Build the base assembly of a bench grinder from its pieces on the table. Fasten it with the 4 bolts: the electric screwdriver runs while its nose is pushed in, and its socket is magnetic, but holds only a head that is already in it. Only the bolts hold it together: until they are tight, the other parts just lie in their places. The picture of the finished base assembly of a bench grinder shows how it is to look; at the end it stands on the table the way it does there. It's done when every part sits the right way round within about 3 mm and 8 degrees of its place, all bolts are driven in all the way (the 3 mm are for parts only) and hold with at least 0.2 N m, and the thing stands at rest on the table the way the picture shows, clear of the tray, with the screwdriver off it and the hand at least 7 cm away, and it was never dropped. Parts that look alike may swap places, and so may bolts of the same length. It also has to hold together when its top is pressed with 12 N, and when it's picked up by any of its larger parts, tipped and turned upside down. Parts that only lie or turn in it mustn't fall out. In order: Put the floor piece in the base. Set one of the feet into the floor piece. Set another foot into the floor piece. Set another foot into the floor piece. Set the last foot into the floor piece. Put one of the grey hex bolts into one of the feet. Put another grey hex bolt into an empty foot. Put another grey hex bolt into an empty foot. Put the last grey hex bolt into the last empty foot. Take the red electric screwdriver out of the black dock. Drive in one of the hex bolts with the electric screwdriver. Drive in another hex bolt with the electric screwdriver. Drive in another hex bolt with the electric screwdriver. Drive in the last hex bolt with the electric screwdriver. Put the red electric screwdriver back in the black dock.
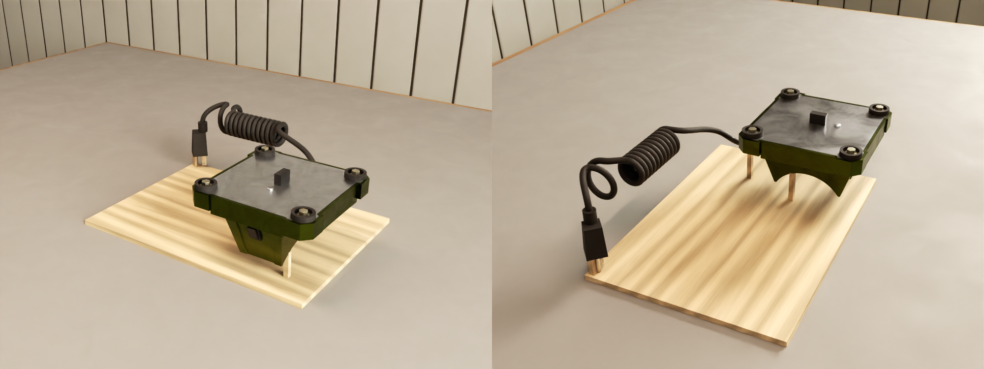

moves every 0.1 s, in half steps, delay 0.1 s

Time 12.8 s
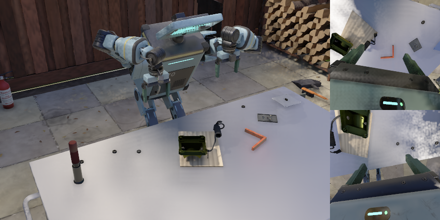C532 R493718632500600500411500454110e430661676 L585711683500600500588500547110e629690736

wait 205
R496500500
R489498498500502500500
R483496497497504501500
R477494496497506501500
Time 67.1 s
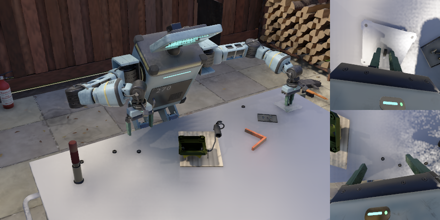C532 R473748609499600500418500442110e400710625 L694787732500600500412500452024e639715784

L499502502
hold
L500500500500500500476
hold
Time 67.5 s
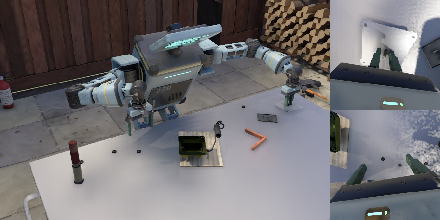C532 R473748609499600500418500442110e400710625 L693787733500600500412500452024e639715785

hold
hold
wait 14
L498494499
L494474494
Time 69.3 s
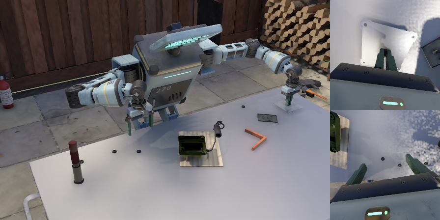C532 R473748609499600500418500442110e400710625 L693787733500600500412500452007e639715785

L485454486
L462448470500494500500
L441450458500488500500
L429458451500484500500
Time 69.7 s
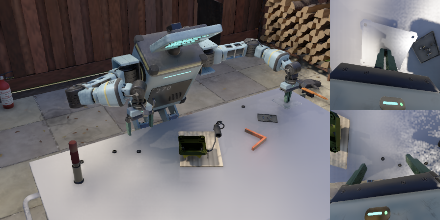C532 R473748609499600500418500442110e400710625 L687778728500600500414500450007e639714786

L422466447502484501500
L420468443502486501500
L420468443500486500500
L421470446499484502500
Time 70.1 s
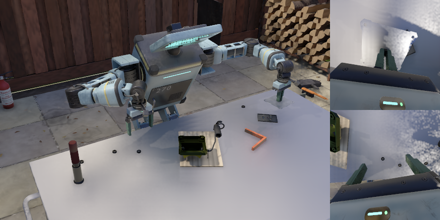C532 R473748609499600500418500442110e400710625 L671770716501600501420501440007e639714786

L421470446499484502500
L423468442500486500500
L424468441500486500500
L425470442499486502500e518490450
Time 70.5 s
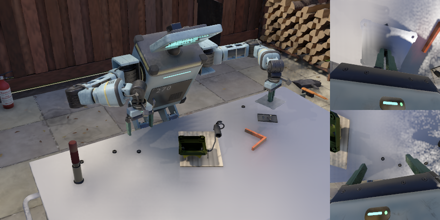C532 R473748609499600500418500442110e400710625 L654764703501600500427501431007e641713780

L426470444499486502500
L423472442500484500500e518482439
Re501508498 L420476443502484501500
L422476440500486500500e513480427
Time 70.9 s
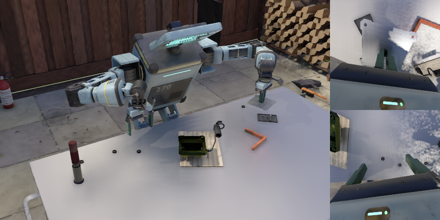C532 R473747609499600500418500442110e400708625 L637757691501600500436501423007e645711768

Re501508498 L422482440500486500500
L425482439497484501500e504472419
Re501510498 L420490443501484503500
L419482440500484500500e495472411
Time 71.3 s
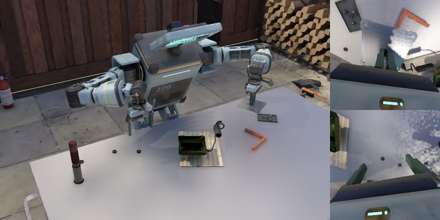C532 R473747608500600500418500442110e400709625 L618753675500600500446500416007e647706746

L418492442500486500500
L417486439497486501500e481474407
Re501508498 L419494445500484500500
L420494443500484500500e470484410
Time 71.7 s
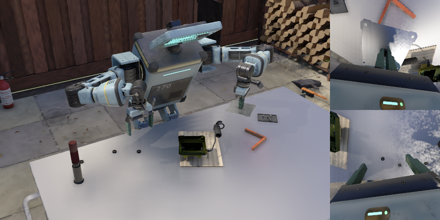C532 R473747609499600500418500442110e400708625 L602751664500600501455501411007e645703730

L420498443500486500500
L417498439497486501500
L417508444499486502500e452492416
Re501506498 L418506442500486500500
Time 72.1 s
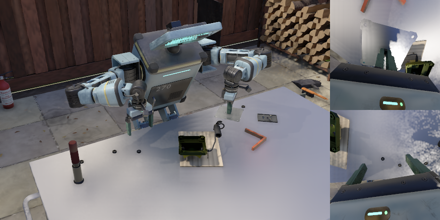C532 R473748609499600500418500442110e400709625 L584752651500600501466501406007e637700710

L419508440500484500500e440494420
L419510440500484500500
L420504439497486501500
L419512440497486501500
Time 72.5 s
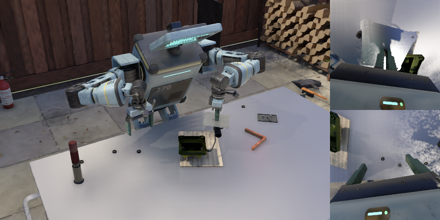C532 R473747609500600500418500442110e400710625 L567753638501600501477501403007e624699692

L420510439498486499500
L424512441500486500500
L425512442500484500500
L428512445498484499500
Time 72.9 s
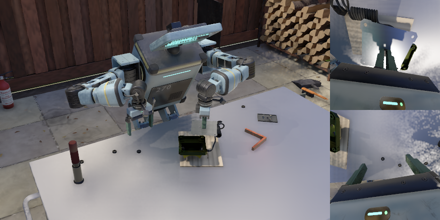C532 R473748609499600500418500442110e400710625 L549756624501600501488501401007e608700678

L432514450497486501500
L446514461497490501500
L464514471500494500500
L478512482
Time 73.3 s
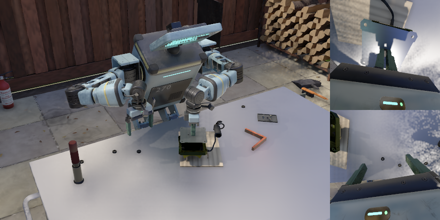C532 R473748609499600500418500442110e400710625 L535759614501600501498501400007e588703669

L487508490
L496506495
L498506499
hold
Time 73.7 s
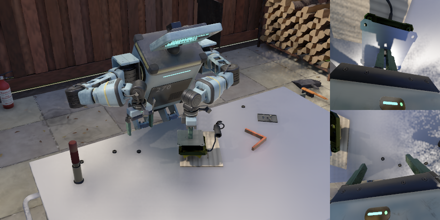C532 R473748609499600500418500442110e400710625 L533761613501600501498501400007e586704668

L500502500
hold
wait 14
L502500501
L508508502
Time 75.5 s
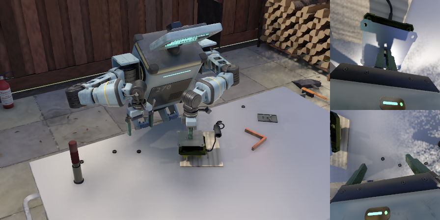C532 R473748609499600500418500442110e400710625 L533762612501600501498501400007e586705668

L514520504500498500500
L515526502
L510524499
L504520500
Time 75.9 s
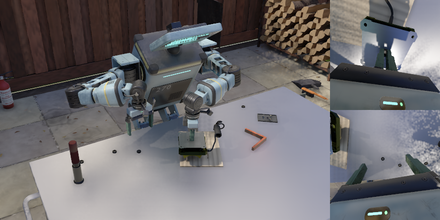C532 R473748609499600500418500442110e400710625 L536765613501600501498501400007e588706668

L502518501
L500512500
L500508500
L500504500
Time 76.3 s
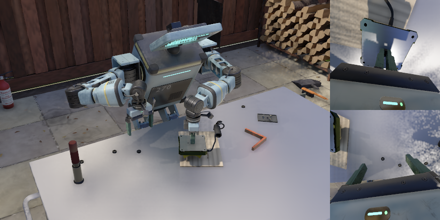C532 R473748609499600500418500442110e400710625 L536770613501600501499501400007e589709668

L500504500
L499504497
L500506496501500498500
hold
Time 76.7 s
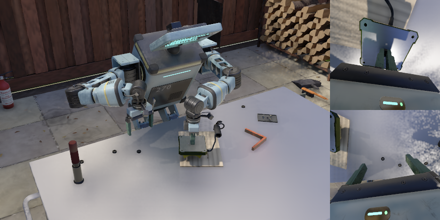C532 R473748609499600500418500442110e400710625 L536770613500600501498501400007e589709668

L502506501
L502506504
L501504505
L499506506
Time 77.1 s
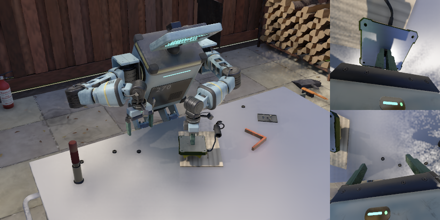C532 R473748609500600500418500442110e400710625 L536770613501600501498501400007e589709668

L495506504
L495506501
L495506497
L497506493
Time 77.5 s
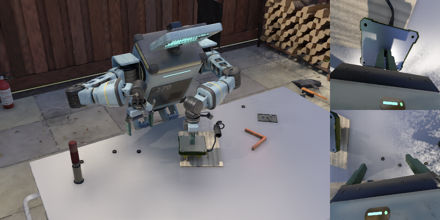C532 R473748609499600500418500442110e400710625 L536770613501600501499501400007e588709668

L501506494
L504506498
L507506500
L507506504
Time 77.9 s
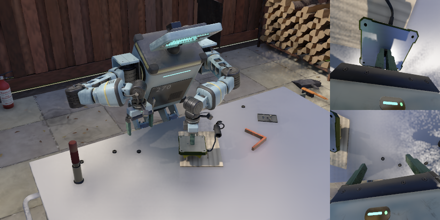C532 R473748609500600500418500442110e400710625 L536770613502600501499501400007e588709668

L503506507
L500506507
L497506505
L495506501
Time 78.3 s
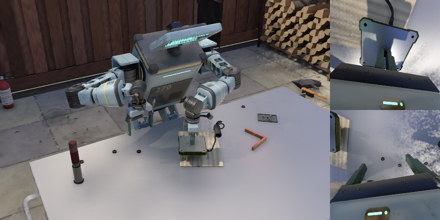C532 R473748609500600500418500442110e400710625 L536770613501600500498500400007e589709668

L495506497
L499506495
L501506494
L504506498
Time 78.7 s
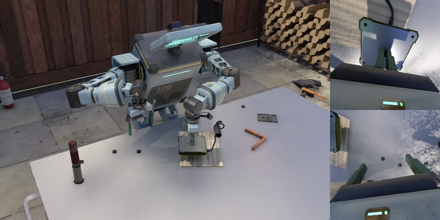C532 R473748609499600500418500442110e400710625 L536770613501600501498501400007e588709668

L502506501
L503504502
L502502501
L502502501
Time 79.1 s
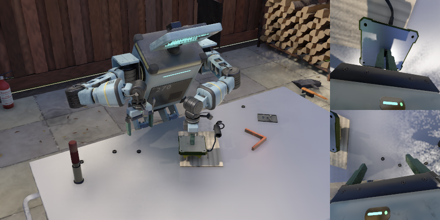C532 R473748609500600500418500442110e400710625 L536770613501600501498501400007e588709668

hold
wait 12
L502502501500500500525
hold
hold
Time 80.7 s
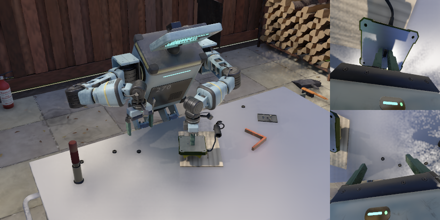C532 R473748609499600500418500442110e400710625 L536771613502600501499501400022e588709668

hold
hold
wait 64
R500500500500500500491
R499512506500494500500 L504486505
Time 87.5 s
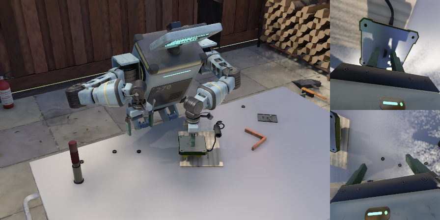C532 R473748609499600500418500442110e400710625 L536771613501600501499501400032e588709668

R497530517500486500479 L512468512500500500503
R494550529500476500500 L530456525
R492566537500468500479 L550454541
R492574542500464500500 L563458554500500500495
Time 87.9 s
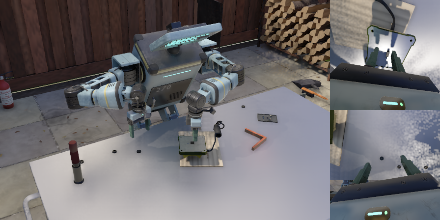C532 R472756613499600500427500432077e398712626 L541764617502600501499501400035e593706670

R492578542500464500478 L571466561500500500494
R492576542501464498500 L574476563502500501500
R493570540501464498482 L576482564
R494562534500466500500 L579488566
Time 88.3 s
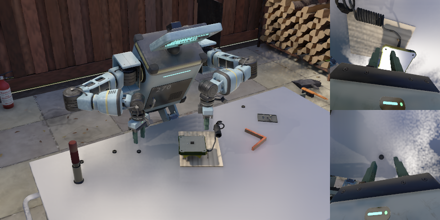C532 R470773622500600501449500414041e394716630 L556757630501600500499500400029e611701680

R495552525500470500500 L580490564500500500497
R495546520500478500500 L582492562500500500507
R494544518 L583494561e565494578
R497542512 L582496562
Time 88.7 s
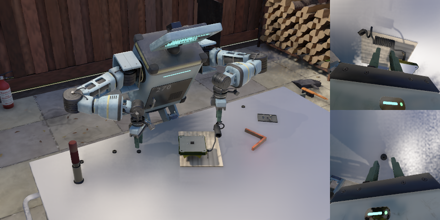C532 R469784628500600500466500406034e393719632 L574755644501600500499500400026e628701695

R499538506 L578498565
R502524501 L576500564
L579502563502500501497
L579504563
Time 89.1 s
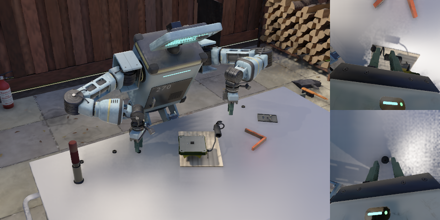C532 R469791629499600500466500406034e393722632 L591754658501600500499500400026e640701714

L579504566500500500506
R500500500 L580506564e523508602
L579510563
L577516562
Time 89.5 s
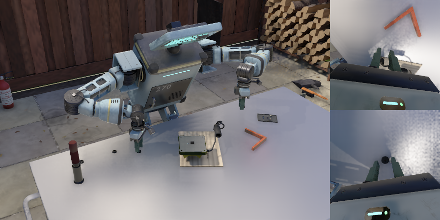C532 R469791629500600500466500406034e393721632 L608755673500600499499499400022e647704737

L576524564
L575526561
L578530560500500500496
L576536559
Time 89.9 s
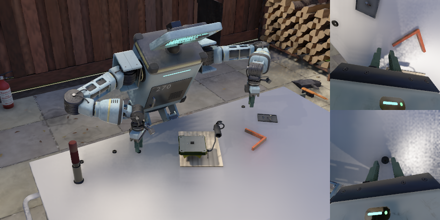C532 R469791629500600500466500406034e393721632 L625761687500600500498500400022e647708758

L570544558
L563548554
L557550548
L544542536
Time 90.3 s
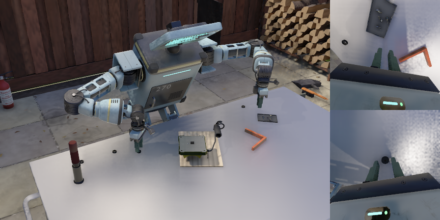C532 R469791629500600500466500406034e393721632 L640770699499600500498500400018e643712775

L530530525
L516516512
hold
hold
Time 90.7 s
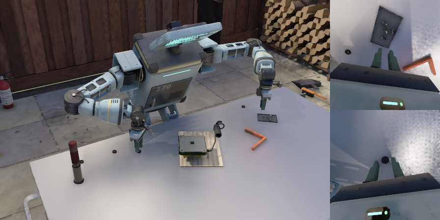C532 R469791629500600500466500406034e393721632 L645776704500600500498500400018e641713780

hold
hold
L500500500
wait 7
R500506500
R500514500
R497516501
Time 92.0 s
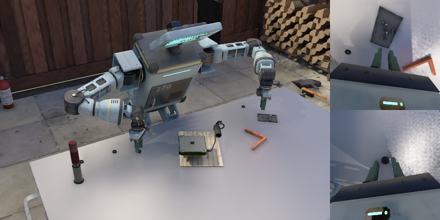C532 R469792629500600500466500406034e393721632 L645776704500600500498500400018e641713781

R497514501
R498508499
R500504500
R500504500
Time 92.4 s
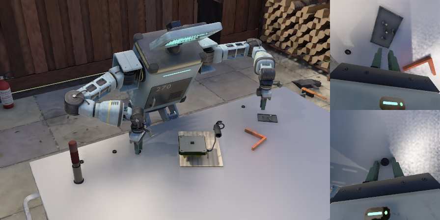C532 R469794629499600500466500406034e394722632 L645776704500600500498500400018e641713781

hold
hold
R500500500500500500485
hold
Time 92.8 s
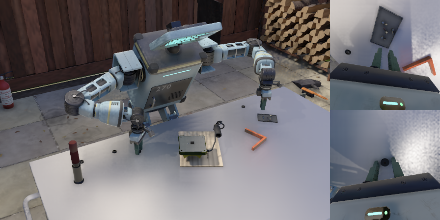C532 R469795629500600500466500406034e394723632 L645776704500600500498500400018e641713781

hold
hold
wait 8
R504488500 L487494490499502506500
R510468499 L469486477494506515505
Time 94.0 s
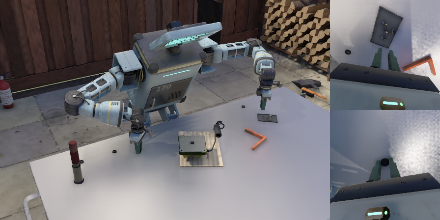C532 R469795629499600500466500406022e394723632 L645776704499600500498500400018e641713781

R531452500504496489500 L446478461487508522500
R556448503515494471500 L427472450483512529500
R576444506520492458500 L415466443481514533500
R587440506522490451500 L414462437479514536500
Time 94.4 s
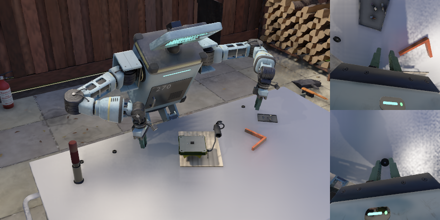C532 R480783630518598510471514405022e394720631 L630770693477597488491486401023e643712776

R593436504522490448500e504490493 L414462437476514537500
R595434505522490448500 L414460437474512536505e507498472
R594432507519492448500e513502487 L414458437474512536500
R589432507519492448500 L415460435472512535500e509494461
